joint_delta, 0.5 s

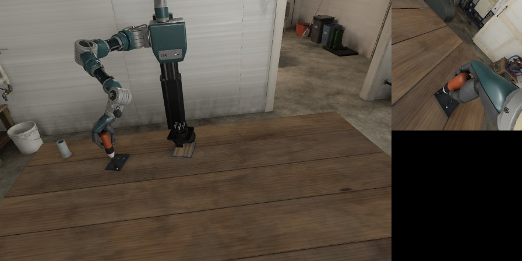R joints 95 38 -117 78 66 -84 125, 633 -299 157, 4 2 -100, 19 -98 -1, 26, tips 15 24 125, 24 66 126, 6 65 125, -10 43 56, -22 42 51. Torso joints 720. Base. Camera 1510 27 761, -83 6 -56, 11 99 -6

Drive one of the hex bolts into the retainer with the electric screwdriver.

R546511477518531485501485t504532489i497482494m500487495r500500500l501499500 T491 B500500500
